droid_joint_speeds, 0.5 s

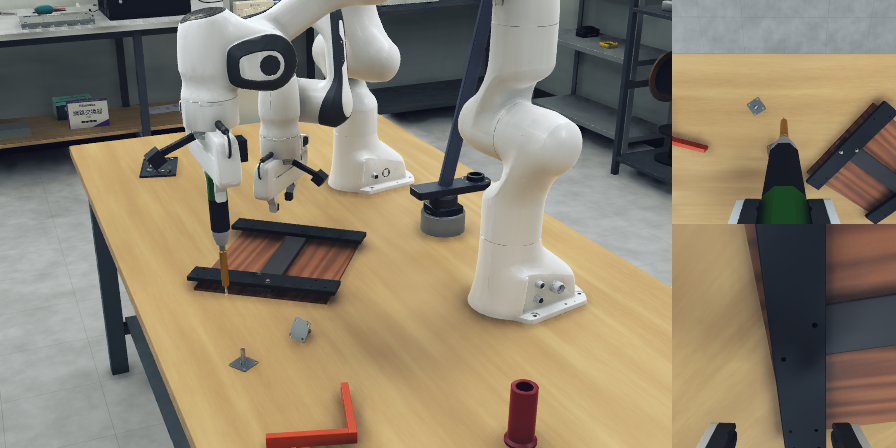R joints 21 5 18 161 -8 15 92, 342 -116 82, 1 0 -100, 71 71 0, 62. L joints -9 0 15 125 0 55 7, 590 301 290, 0 0 -100, 0 -100 0, 30. Camera 908 1616 789, -34 -86 -39, -93 38 -1

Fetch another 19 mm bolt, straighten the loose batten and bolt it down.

[0.15, 0.18, -0.07, -0.10, -0.25, -0.07, 0.15, 0.22, 0.00, 0.00, 0.00, 0.00, 0.00, 0.00, 0.00, 0.99]
